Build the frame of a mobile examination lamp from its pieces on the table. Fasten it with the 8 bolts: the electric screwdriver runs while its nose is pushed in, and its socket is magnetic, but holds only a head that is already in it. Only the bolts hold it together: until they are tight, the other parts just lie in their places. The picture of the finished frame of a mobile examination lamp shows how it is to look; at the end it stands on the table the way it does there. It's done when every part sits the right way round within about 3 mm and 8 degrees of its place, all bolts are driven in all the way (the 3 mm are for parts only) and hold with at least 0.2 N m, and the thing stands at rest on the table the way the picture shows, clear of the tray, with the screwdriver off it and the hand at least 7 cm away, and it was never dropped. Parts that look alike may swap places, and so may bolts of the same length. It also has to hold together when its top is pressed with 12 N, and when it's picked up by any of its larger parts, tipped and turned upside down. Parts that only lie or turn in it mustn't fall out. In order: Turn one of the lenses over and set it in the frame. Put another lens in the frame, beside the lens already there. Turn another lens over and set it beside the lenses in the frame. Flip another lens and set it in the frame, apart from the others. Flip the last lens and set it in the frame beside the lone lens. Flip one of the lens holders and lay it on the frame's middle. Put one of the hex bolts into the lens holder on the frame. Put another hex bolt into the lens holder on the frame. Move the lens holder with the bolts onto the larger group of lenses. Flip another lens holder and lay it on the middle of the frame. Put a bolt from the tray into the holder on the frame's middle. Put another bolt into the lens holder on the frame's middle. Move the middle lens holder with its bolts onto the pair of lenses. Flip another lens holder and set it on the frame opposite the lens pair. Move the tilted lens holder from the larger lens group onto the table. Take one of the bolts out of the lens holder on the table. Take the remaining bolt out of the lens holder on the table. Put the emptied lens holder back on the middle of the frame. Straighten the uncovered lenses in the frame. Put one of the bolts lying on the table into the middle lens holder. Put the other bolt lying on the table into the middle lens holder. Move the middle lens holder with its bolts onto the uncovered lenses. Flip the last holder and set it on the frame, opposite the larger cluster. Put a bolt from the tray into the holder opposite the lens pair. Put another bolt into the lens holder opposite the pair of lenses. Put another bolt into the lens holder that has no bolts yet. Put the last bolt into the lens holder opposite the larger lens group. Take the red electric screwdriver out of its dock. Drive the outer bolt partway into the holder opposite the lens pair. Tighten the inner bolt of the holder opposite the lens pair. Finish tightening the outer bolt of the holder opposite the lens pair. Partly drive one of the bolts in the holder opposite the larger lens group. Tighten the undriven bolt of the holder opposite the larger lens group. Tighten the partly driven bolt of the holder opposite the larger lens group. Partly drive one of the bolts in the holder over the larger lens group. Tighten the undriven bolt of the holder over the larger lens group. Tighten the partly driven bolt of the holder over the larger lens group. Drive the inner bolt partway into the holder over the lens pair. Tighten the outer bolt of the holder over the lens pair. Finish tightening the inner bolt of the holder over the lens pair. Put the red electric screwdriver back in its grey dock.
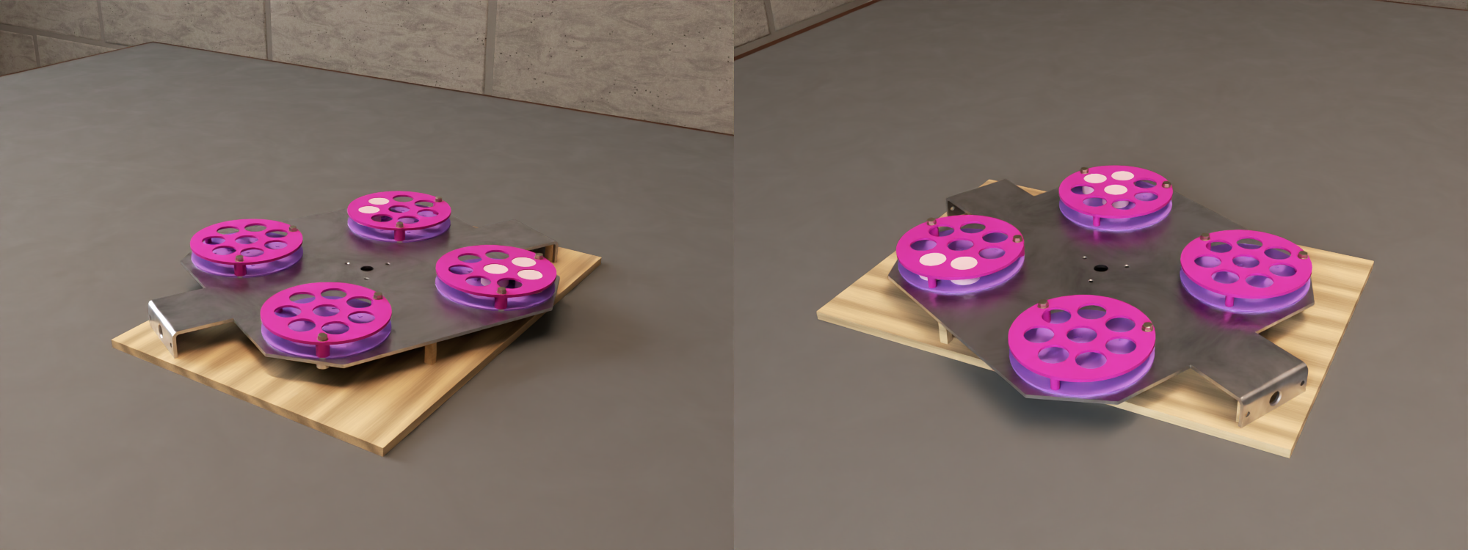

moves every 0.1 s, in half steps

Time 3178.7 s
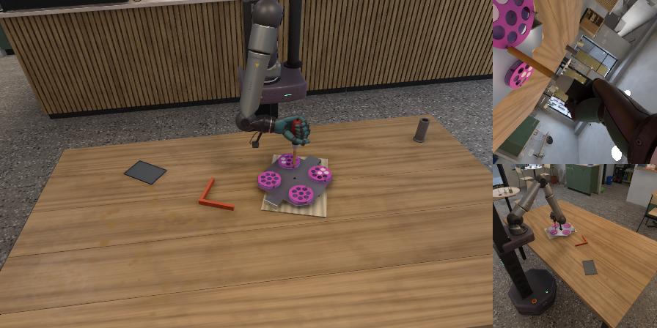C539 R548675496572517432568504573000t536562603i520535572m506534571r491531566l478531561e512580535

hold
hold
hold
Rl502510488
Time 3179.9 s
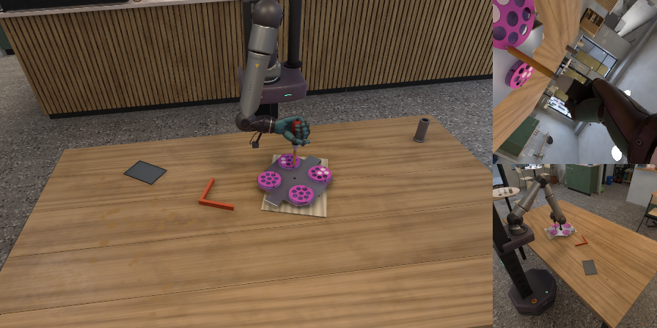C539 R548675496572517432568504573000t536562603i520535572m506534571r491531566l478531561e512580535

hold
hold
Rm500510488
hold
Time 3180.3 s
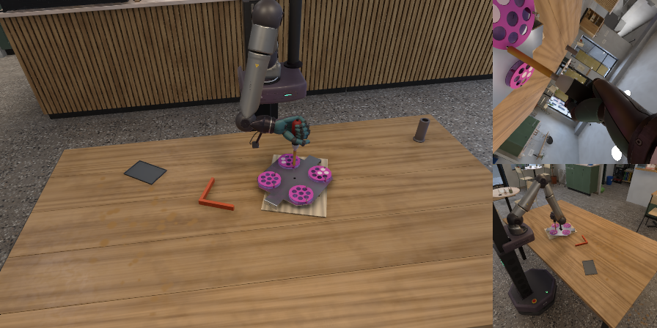C539 R548675496572517432568504573000t536562603i520535572m505534571r491531566l478531561e512580535

hold
hold
hold
Rl502510489
hold
hold
hold
hold
Rr500510486
hold
hold
hold
hold
hold
hold
Rm500510487
hold
hold
hold
hold
hold
Rr499510486
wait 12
Rr500510486
hold
hold
hold
hold
hold
hold
hold
hold
Rm501510488
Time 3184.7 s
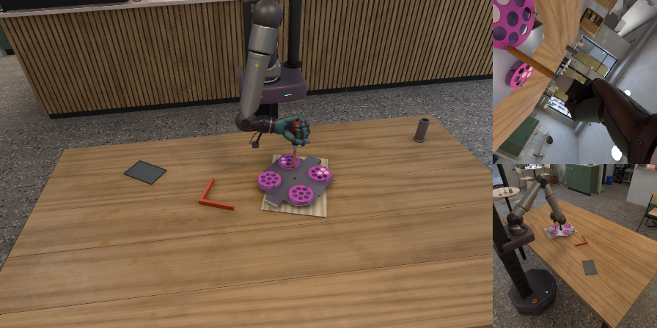C539 R548675496572517432568504573000t536562603i520535572m505534571r491531566l478531561e512580535

hold
hold
hold
Rr499510486
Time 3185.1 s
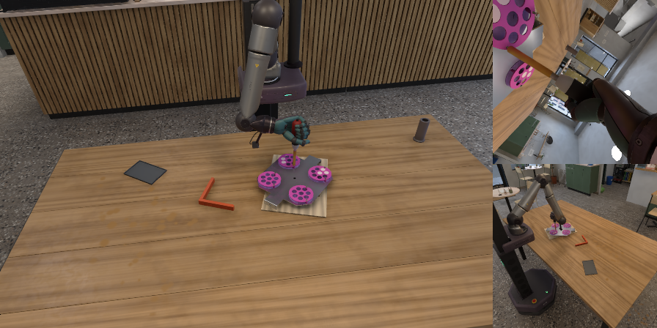C539 R548675496572517432568504573000t536562603i520535572m506534571r491531566l478531561e512580535

hold
hold
hold
hold
hold
Rm500510487
hold
hold
hold
hold
hold
hold
hold
hold
hold
hold
hold
hold
Ri501512485
hold
hold
hold
hold
hold
hold
hold
hold
hold
Rr500510486
hold
hold
Ri501511484
hold
hold
hold
hold
Rm500510488
hold
hold
hold
hold
hold
hold
hold
hold
hold
hold
hold
hold
hold
Rr499510487
hold
Rm500510487
hold
hold
Rr499510486
hold
hold
hold
hold
hold
Rr500510486
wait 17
Rm501510487
hold
hold
hold
hold
hold
hold
Rm500510487
hold
hold
hold
hold
Rr499510485
hold
hold
hold
hold
hold
hold
hold
hold
hold
hold
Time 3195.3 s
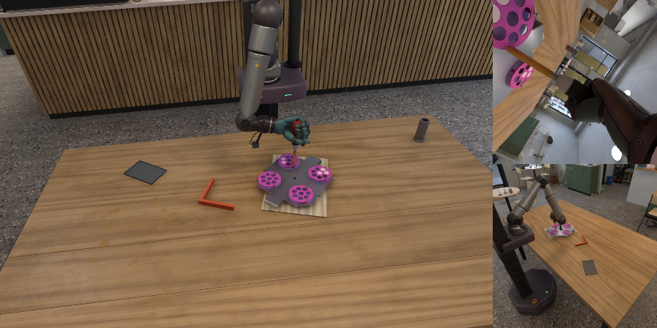C539 R548675496572517432568504573000t536562603i520535572m506534571r491531565l478531561e512580535

hold
hold
hold
hold
hold
hold
hold
hold
Ri500511484r500510486
hold
hold
hold
hold
Rm500510487
Ri501511484r499510486
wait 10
Rl503510489
hold
Rr500510486
hold
hold
hold
hold
Rl502510489
hold
hold
hold
hold
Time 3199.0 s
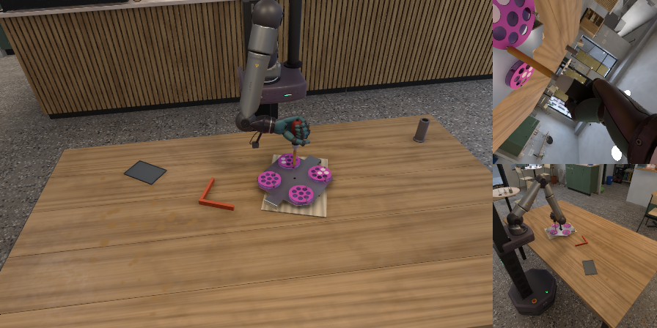C539 R548675496572517432568504573000t536562603i519535572m505534571r491531566l478531561e512580535

hold
Rr499510486
hold
hold
hold
hold
hold
hold
hold
Rl501510489
hold
hold
hold
hold
hold
hold
hold
Rr500510486
hold
hold
Rl502510488
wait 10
Rr499510486
hold
Rm501510488
hold
hold
Rl502510489
hold
hold
hold
hold
hold
hold
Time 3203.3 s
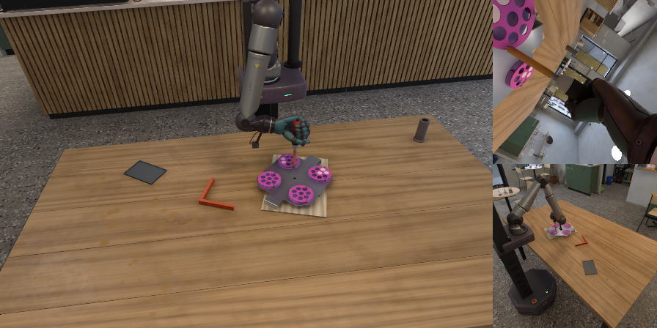C539 R548675496572517432568504573000t536562603i519535572m506534571r491531566l478531561e512580535

Rm500510487
hold
hold
Rr500510486
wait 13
Ri502511484
Rr499510486
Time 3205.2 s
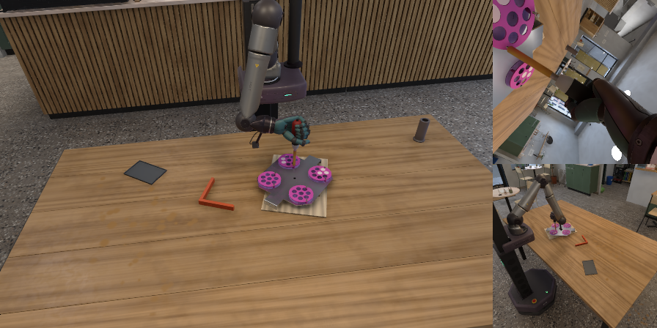C539 R548675496572517432568504573000t536562603i520535572m506534571r491531566l478531561e512580535

hold
hold
Ri501511484
hold
hold
hold
hold
hold
hold
hold
Ri500511484
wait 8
Rm500510488
hold
hold
hold
hold
Ri501511484
hold
hold
hold
hold
Rr500510487
hold
hold
hold
hold
Rm500510487
R500500503
R498496504
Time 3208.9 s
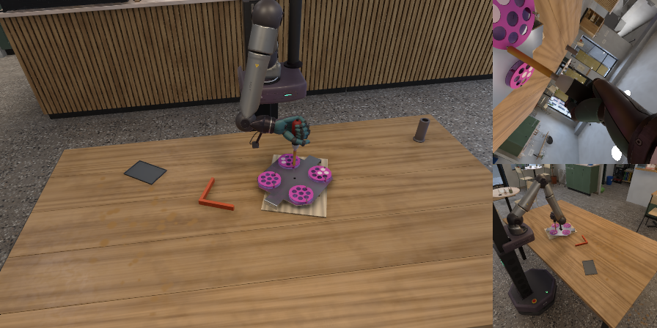C539 R548675496572517432568504573000t536562603i520535572m505534571r491531566l478531561e512580535

R498492504
R498486504
R498480504
R498472504r499510486
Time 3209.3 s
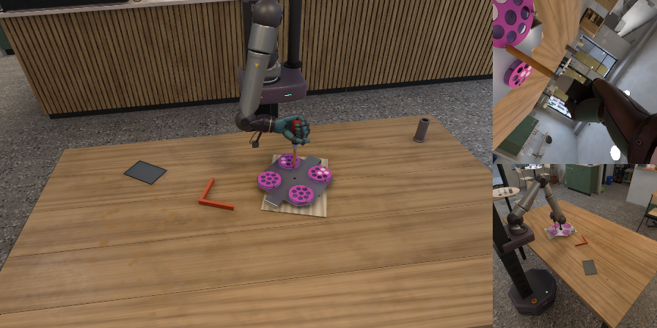C539 R548674496572516432568505573000t536562603i520535572m505534571r491531566l478531561e512579536

R499470506
R499472513
R500478524
R503486545
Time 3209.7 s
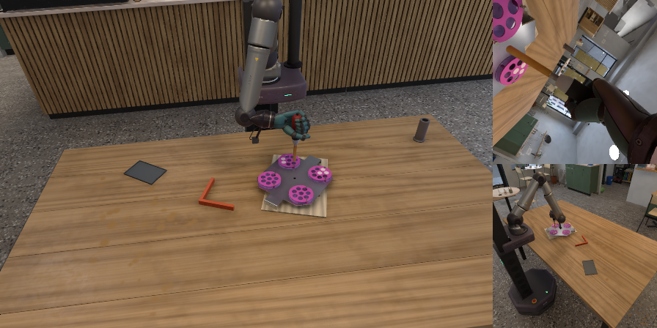C539 R548670497572515432568505573000t536562603i520535572m505534571r491531566l478531561e512576539

R506496563
R508502576
R507506579
R508506569
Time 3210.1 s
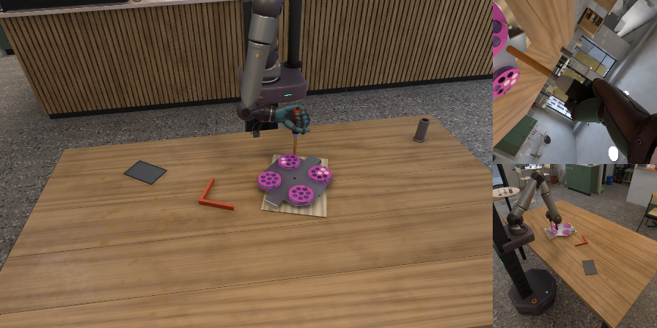C539 R549670508572515432568505573000t536562603i520535572m505534571r491531566l478531561e512573541

R506506553
R503504535
hold
hold
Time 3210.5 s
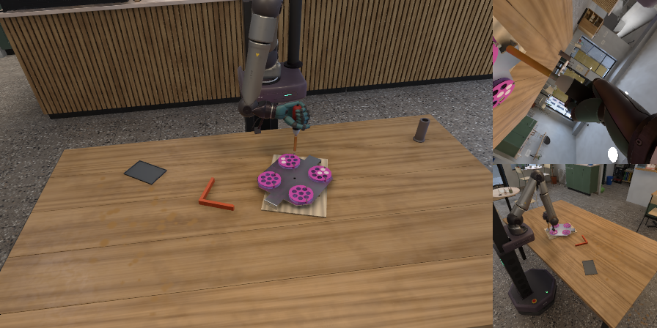C539 R550671515572515432568505573000t536562603i520535572m505534571r491531566l478531561e512573542

hold
hold
hold
hold
hold
hold
hold
hold
Rm501510487
hold
hold
hold
hold
hold
Rm500510487
hold
hold
hold
Rr500510485
hold
hold
hold
hold
hold
hold
hold
hold
hold
Rr499510486
hold
hold
Rm500510487
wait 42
R498498501
R497500500i500511484
R498502497
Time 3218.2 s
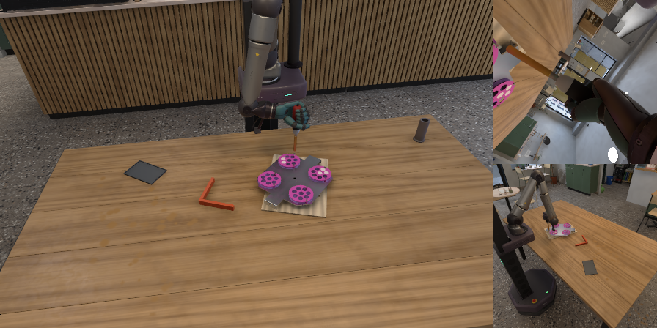C539 R550671515572515432568505573000t536562603i519535572m505534571r491531566l478531561e512573542

R495506494
R494508492
R494508495
R496506498l501510489
